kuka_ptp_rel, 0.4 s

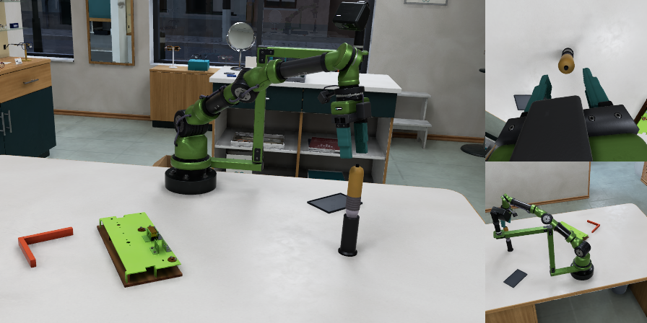R joints -43 55 43 25 -75 114 -30, 369 478 265, 13 17 -98, 79 -61 0, 56. Camera 1586 345 612, -95 -10 -31, -12 99 4

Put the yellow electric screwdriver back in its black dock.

PTP_REL {A1 -0.75, A2 0.10, A3 -0.75, A4 -1.73, A5 -0.49, A6 1.67, A7 -1.46}
